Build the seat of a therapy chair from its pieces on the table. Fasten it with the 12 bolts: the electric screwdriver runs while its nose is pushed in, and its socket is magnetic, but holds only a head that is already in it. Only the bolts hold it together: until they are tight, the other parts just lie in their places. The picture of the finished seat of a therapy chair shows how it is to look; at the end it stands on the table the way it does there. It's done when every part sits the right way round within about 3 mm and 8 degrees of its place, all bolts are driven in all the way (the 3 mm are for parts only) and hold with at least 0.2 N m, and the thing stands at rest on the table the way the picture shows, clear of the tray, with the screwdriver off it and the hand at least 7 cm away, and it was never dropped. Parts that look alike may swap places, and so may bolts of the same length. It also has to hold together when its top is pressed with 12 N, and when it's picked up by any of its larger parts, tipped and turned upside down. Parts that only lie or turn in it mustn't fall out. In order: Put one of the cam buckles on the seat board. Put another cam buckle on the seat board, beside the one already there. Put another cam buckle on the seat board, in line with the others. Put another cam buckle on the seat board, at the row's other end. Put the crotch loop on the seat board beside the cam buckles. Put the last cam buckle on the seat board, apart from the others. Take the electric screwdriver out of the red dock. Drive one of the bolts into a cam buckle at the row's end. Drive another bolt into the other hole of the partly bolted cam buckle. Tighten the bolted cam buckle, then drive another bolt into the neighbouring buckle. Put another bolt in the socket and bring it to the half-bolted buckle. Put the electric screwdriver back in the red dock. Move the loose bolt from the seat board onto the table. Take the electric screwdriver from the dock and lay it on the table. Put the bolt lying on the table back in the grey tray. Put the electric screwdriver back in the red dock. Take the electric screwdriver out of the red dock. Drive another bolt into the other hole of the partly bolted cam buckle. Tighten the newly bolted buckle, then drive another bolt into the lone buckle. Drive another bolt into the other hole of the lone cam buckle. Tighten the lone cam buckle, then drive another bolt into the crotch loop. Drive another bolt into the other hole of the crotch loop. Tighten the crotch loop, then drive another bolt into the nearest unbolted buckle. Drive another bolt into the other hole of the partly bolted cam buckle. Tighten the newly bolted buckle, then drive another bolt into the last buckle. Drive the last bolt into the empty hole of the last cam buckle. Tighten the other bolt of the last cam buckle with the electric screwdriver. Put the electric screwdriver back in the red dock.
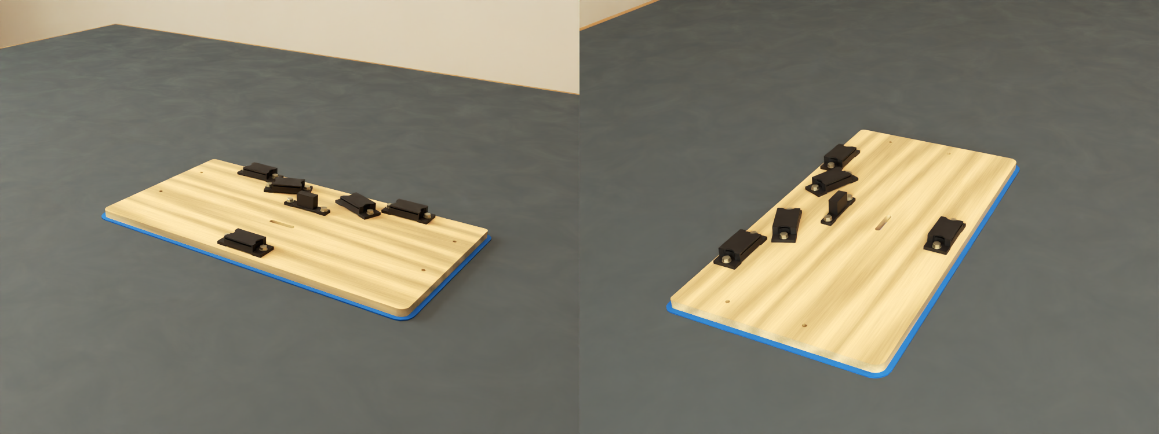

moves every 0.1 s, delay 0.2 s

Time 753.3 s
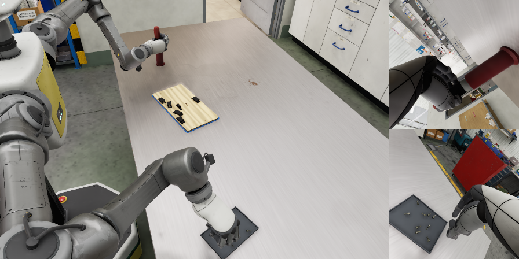C542 R517677342500600501573501432000t518539622i519563624m507547580r489543571e441607292 L453663600486500599401498486022t515469634i525431635m506431635r489432631e380606584

Lt494470489
Lt494470489
Lt494470489
Lt494470489
Lt494470489
Lt494470489
Lt494470489
L499501499t496473491i499515495m500507498r500504499
Lt497487497i500507498m500503499r500502499
Lt500501500i499500500m500500499r500499500
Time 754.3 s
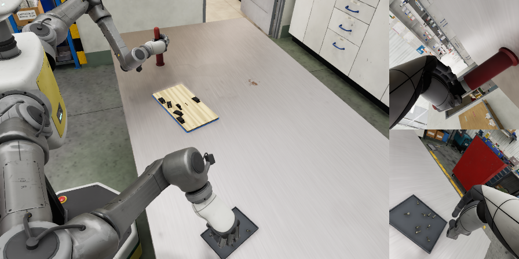C542 R517677342500600501573501432000t518539622i519563624m507547580r489543571e441607292 L453664600486500599401498486022t515469634i525431635m506431635r489432631e380607584

Li499499500m500499500
hold
L498500500t500500499i500499500m500499500r500499500
Lt500501500i500498500m500498500r500498500
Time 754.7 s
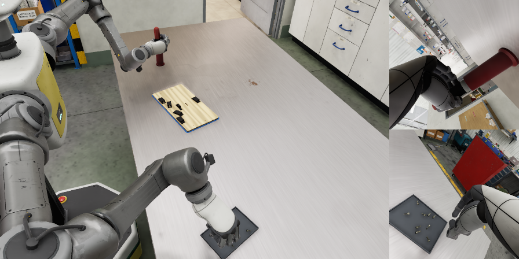C542 R517677342500600501573501432000t518539622i519563624m507547580r489543571e441607292 L453664600486500599401498486026t515472634i525429635m506430635r489431631e380607584

Lt499505500i500494500m500494500r500493500
Lt499508500i500490499m500491500r500489500
Lt498510500i500489500m500489500r500487500
Lt498510500i500489500m500489500r500488500
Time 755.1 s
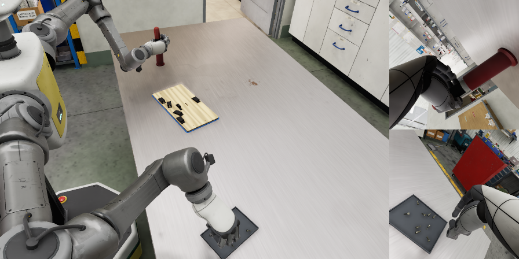C542 R517677342500600501573501432000t518539622i519563624m507547580r489543571e441607292 L453664600486500599401498486036t514476634i525423635m506424635r489424631e380607584

Lt498510500i500490500m500489500r500489500
Lt498510500i500490500m500489500r500490500
hold
hold
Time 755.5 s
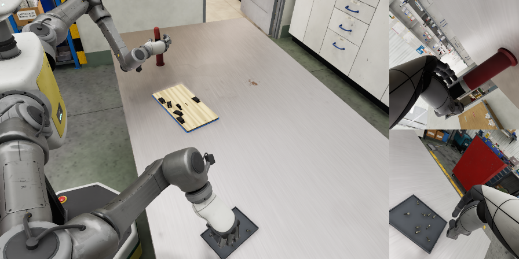C542 R517677342500600501573501432000t518539622i519563624m507547580r489543571e441607292 L453664600486500599401498486062t512488634i525410635m507410635r489410631e380607584

hold
Lr500499500
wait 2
L500499497
L500499494
L500500489
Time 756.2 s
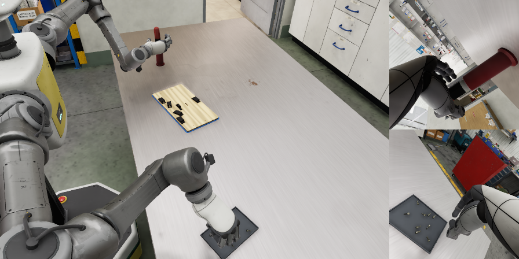C542 R517677342500600501573501432000t518539622i519563624m507547580r489543571e441607292 L453664599486500599401498486070t512492634i525406635m507406635r489406631e380607584

L501499484
L501498481e514503497
L501499480
L502496481
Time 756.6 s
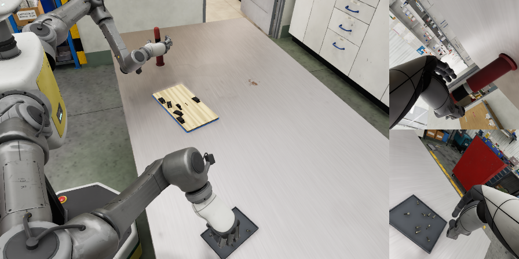C542 R517677342500600501573501432000t518539622i519563624m507547580r489543571e441607292 L454664593486500599401498486070t512492634i525406635m507406635r489406631e384608583

L501491484500500500500
L500482487
L500474492
L500469495e497483500
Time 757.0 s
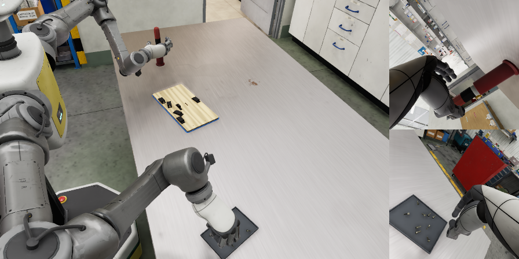C542 R518677342500600501573501432000t518539622i519563624m507547580r489543571e441607292 L454660586487500599401498487070t512492634i525406635m507406635r489406631e386608583

L500468496
L500467496
L501468497
L500467497
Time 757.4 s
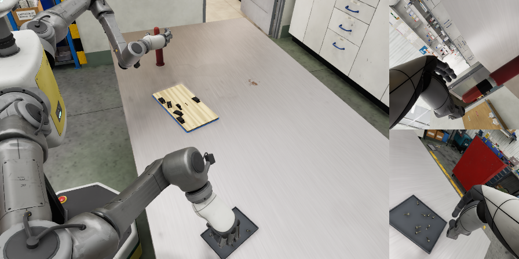C542 R517678342500600501574501432000t518539622i519563624m507547580r489543571e442606292 L455646584487500599401498487070t512492634i525406635m507406635r489406631e384601583

L499468497
L499475498e495486498
L499483498
L499490499
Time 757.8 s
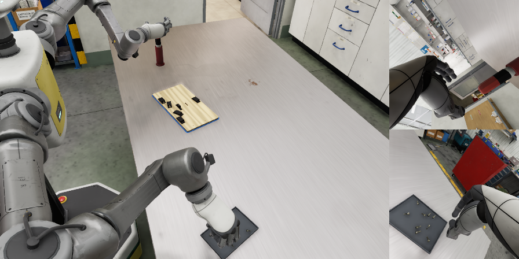C542 R517677342500600501573501432000t518539622i519563624m507547580r489543571e441607292 L455634583487500599401498487070t512492634i525406635m507406635r489406631e380594582

hold
hold
hold
hold
hold
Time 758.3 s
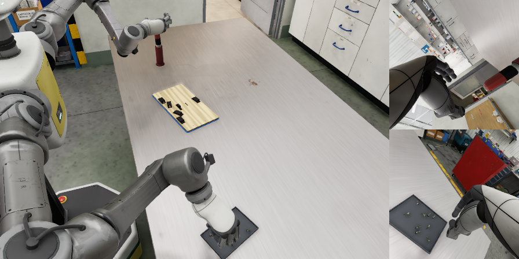C542 R517677342500600501573501432000t518539622i519563624m507547580r489543571e441607292 L455631582487500599401498487070t512492634i525406635m507406635r489406631e379593582

hold
hold
hold
hold
hold
hold
hold
hold
hold
L499499500
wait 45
Lt500501501i500498501r500501500
Lt499506501i501492501m500495501r499514497
Lt498513501i501487501m500488501r499539480
Lt498515499i501488500m500484500r500549454
Lt498512498i500490498m500486499r501533447
Lr501512461
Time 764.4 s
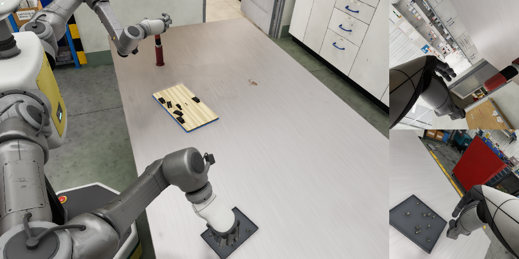C542 R517677342500600501573501432000t518539622i519563624m507547580r489543571e441607292 L455631582487500599401498487089t510502635i526394637m507398636r488434620e379593582

Lr501499486
Lr500500495
hold
hold
